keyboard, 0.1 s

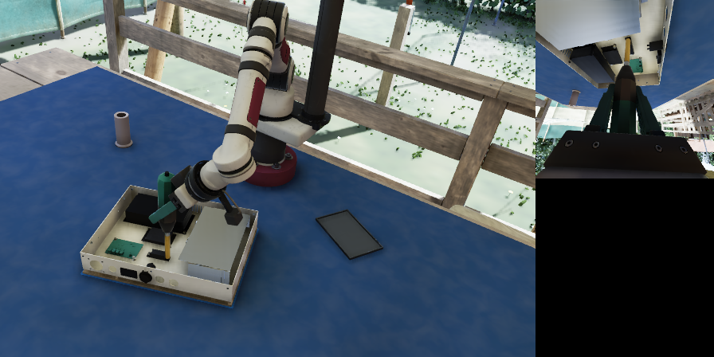R -147 626 731, -56 76 33, -51 0 -86, 34. Camera 768, 6 58 81, 100 -9 0

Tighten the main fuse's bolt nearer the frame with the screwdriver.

> x34
